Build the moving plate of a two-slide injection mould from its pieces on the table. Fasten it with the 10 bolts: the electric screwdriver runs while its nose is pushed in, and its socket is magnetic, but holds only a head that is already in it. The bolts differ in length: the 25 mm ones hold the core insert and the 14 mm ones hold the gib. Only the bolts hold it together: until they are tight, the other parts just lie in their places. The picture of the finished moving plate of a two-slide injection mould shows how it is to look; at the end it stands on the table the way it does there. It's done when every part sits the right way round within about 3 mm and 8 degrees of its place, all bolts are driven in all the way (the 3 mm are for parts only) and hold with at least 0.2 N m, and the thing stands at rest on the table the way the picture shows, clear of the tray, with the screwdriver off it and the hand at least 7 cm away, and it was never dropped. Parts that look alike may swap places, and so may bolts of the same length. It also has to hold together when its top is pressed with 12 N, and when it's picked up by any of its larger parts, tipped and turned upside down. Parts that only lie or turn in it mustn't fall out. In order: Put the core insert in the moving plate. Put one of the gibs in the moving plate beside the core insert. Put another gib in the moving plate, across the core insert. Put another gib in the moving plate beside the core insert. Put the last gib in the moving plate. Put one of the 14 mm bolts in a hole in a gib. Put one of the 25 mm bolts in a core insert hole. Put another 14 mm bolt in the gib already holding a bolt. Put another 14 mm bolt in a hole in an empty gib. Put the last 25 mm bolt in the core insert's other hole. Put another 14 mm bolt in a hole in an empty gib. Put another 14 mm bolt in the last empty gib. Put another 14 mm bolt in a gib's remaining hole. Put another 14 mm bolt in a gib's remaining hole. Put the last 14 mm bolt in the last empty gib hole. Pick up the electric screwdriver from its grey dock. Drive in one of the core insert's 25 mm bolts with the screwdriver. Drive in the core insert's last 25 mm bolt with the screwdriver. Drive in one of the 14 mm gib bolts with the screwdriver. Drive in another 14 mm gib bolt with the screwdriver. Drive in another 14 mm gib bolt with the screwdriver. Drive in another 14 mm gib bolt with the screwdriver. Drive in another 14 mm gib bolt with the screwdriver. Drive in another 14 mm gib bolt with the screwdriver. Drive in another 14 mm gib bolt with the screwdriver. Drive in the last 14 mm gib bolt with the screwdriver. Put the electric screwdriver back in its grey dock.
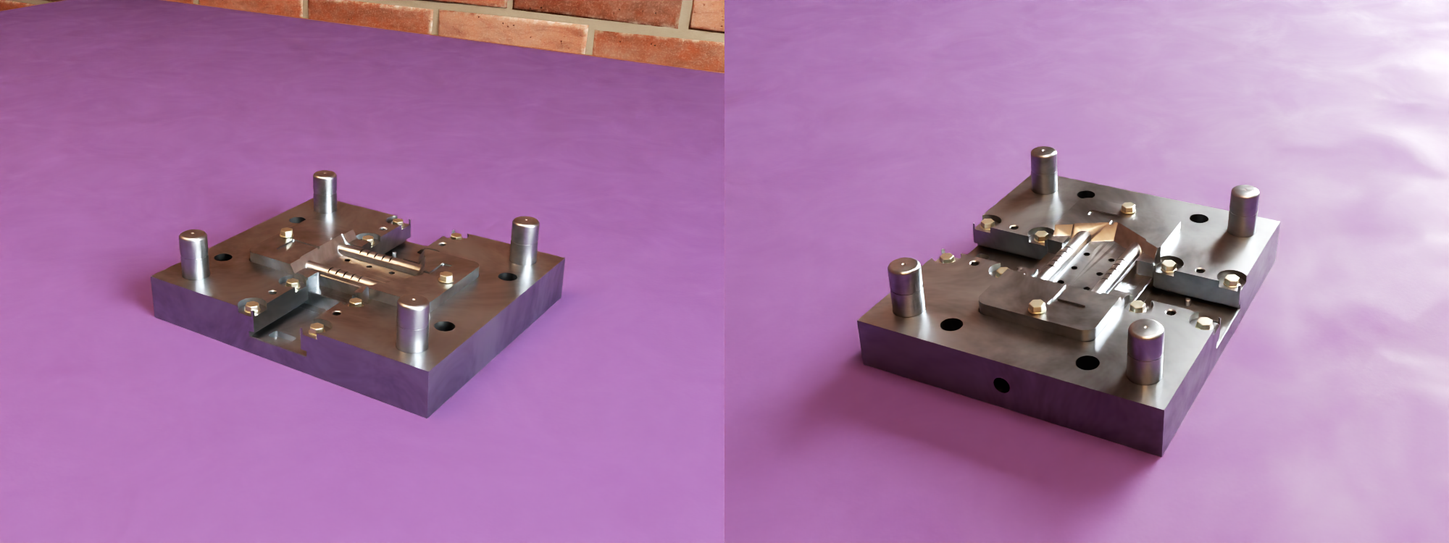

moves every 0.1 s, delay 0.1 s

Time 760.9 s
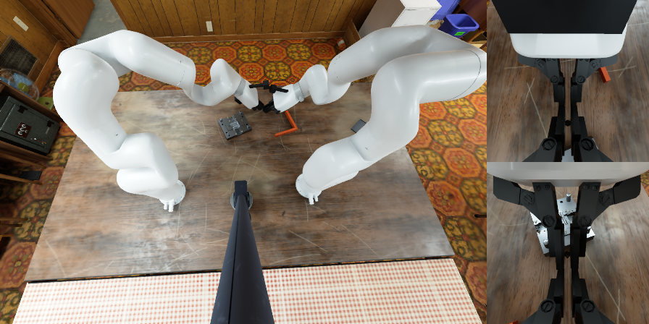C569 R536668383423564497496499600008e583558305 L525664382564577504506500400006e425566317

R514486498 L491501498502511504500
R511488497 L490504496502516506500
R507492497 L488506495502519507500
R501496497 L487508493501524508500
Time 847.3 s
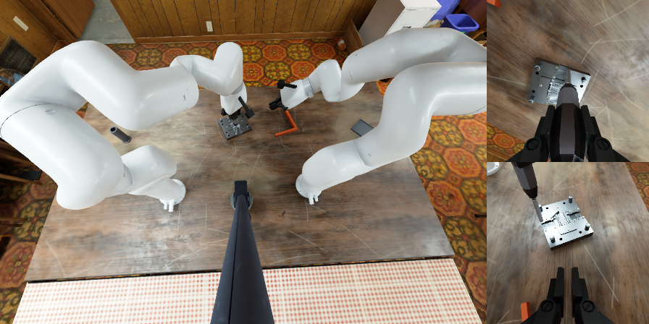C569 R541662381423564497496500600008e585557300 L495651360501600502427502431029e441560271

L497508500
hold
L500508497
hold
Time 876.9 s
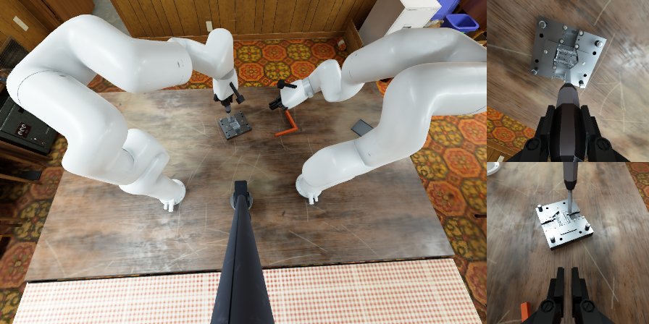C569 R541662381423564497496500600008e585557300 L485653380498600505427502431029e440559287

hold
hold
hold
hold
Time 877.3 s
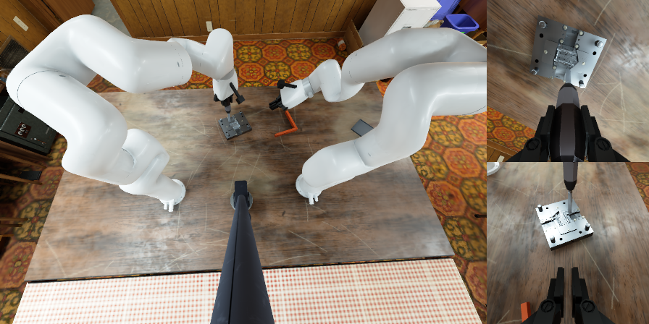C569 R541662381423564497496500600008e585557300 L485653380498600505427502431029e440559287

hold
hold
hold
hold
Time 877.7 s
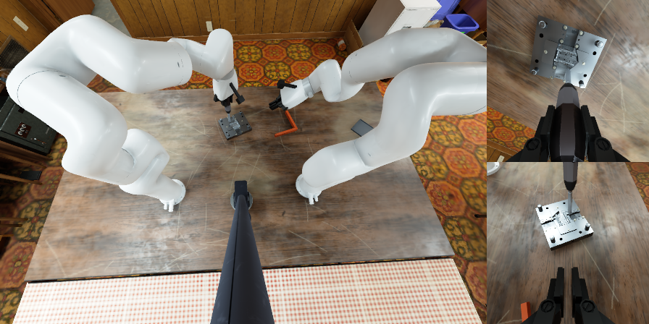C569 R541662381423564497496500600008e585557300 L485653380498600505428502431029e440559287

hold
hold
hold
hold
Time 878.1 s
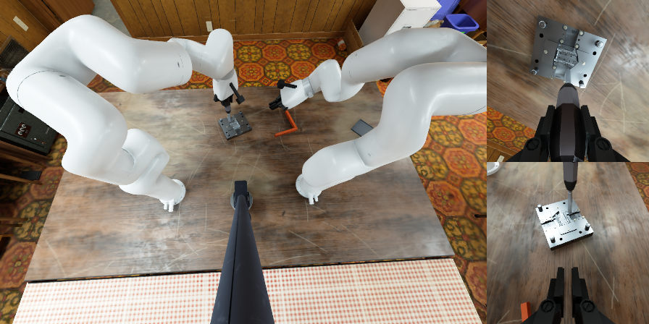C569 R541662381423564497496500600008e585557300 L485653380498600505427502431029e440559287

L500504500
L500502500
L500499500
L499497500
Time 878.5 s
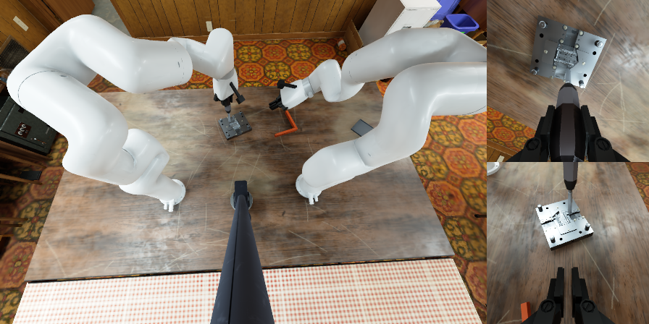C569 R541662381423564497496500600008e585557300 L485652380498600505427502431029e440559287

L499495500
L499492501
L499488503
L498489507
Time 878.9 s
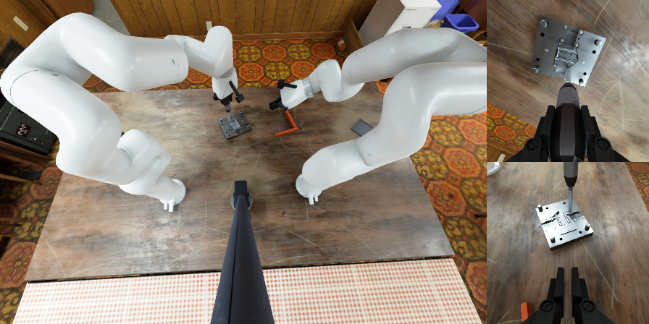C569 R541662381423564497496500600008e585557300 L485649381498600505427502431029e437559287

L495494511
L494497514
L495500512
L498501509
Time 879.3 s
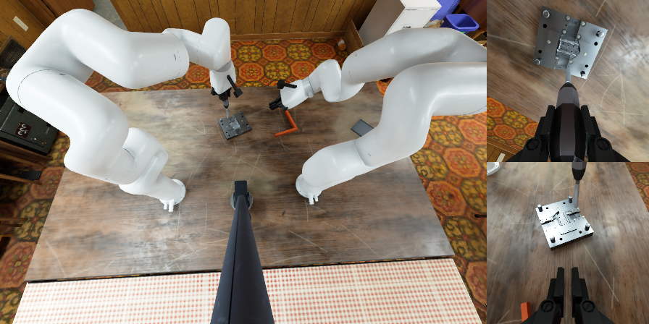C569 R541662381423564497496500600008e585557300 L483648385498600505427502431029e441560288

L499502504
L499502502
hold
L500500500
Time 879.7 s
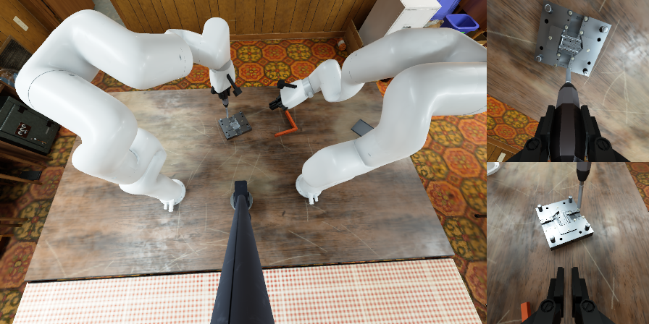C569 R541662381423564497496500600008e585557300 L482649387498600505427502431029e443560289

hold
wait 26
L500500500
L499501500
L499502500
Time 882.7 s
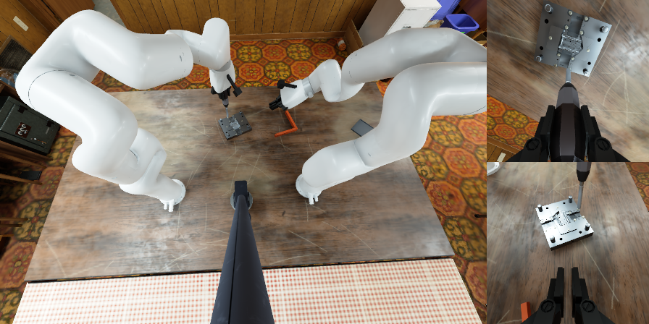C569 R541662381423564497496500600008e585557300 L482650387498600505427502431029e443560289

L500502500
L500502500
L500502500
L500504499
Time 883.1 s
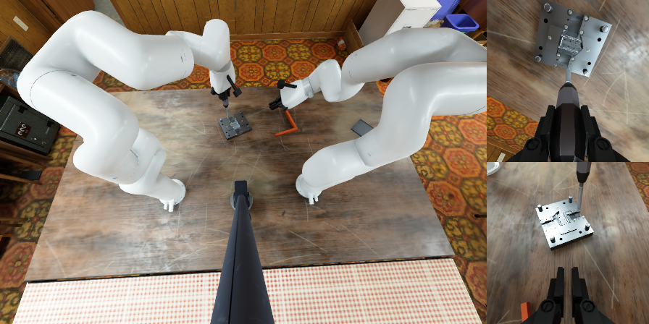C569 R541662381423564497496500600008e585557300 L482650387498600505427502431029e443561289

L500505498
L500506498
L499506499
L498507499
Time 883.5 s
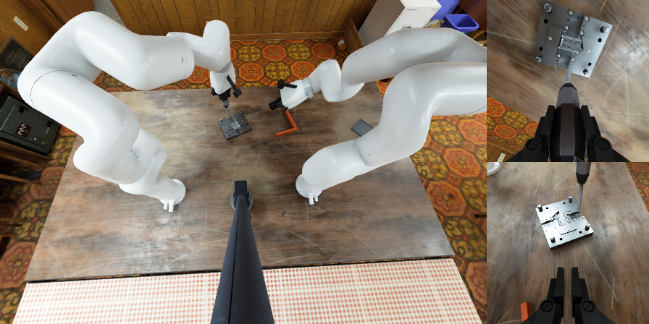C569 R541662381423564497496500600008e585557300 L483651387499600505427503431029e443561289

hold
L498507499
L499507499
L500507499501500500500
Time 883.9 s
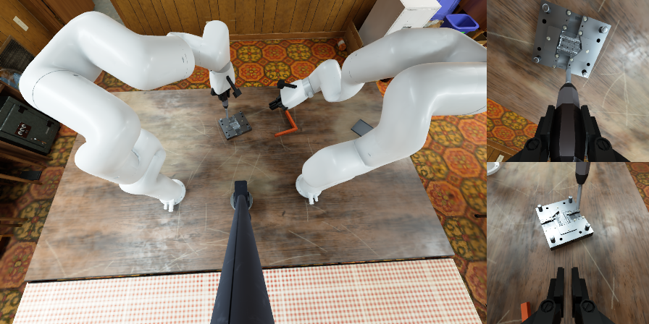C569 R541662381423564497496500600008e585557300 L482651387498600505427502431029e444561289

L499507499
L500505499
hold
L500506498
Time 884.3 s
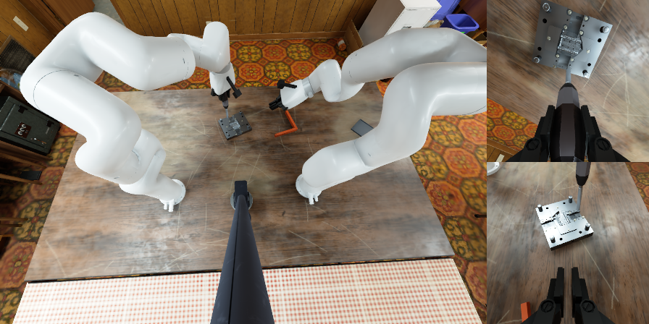C569 R541662381423564497496500600008e585557300 L482652386498600505428502431029e444561289

hold
hold
hold
hold
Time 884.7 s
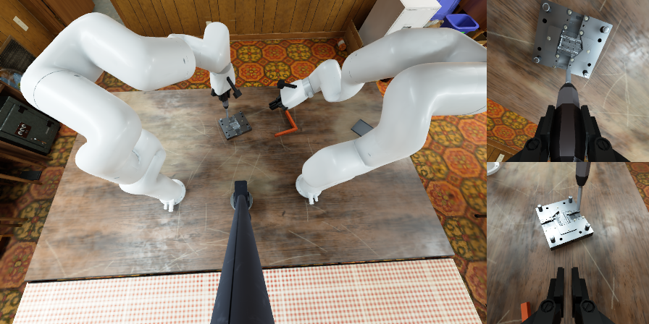C569 R541662381423564497496500600008e585557300 L482652386498600505428502431029e444561289

hold
hold
hold
hold
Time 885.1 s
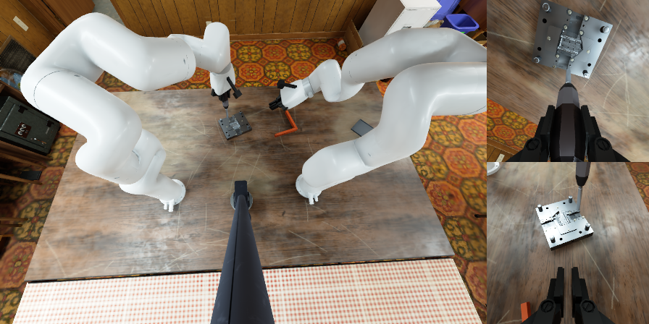C569 R541662381423564497496500600008e585557300 L482652386498600505428502431029e444561289

L499505498
hold
hold
L499505499
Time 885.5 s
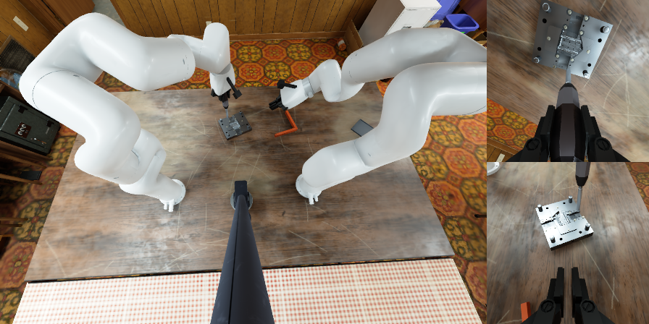C569 R541662381423564497496500600008e585557300 L482652386498600505428502431029e444561289

hold
L499506499
hold
L500506498
